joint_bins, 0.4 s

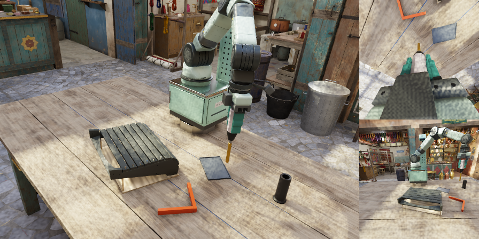R joints -70 41 -26 80 18 63 79, 326 427 295, 1 0 -100, -60 -80 0, 35. Camera 998 838 713, -63 -62 -47, -71 70 5

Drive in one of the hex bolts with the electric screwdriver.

147 126 114 136 134 127 147 0
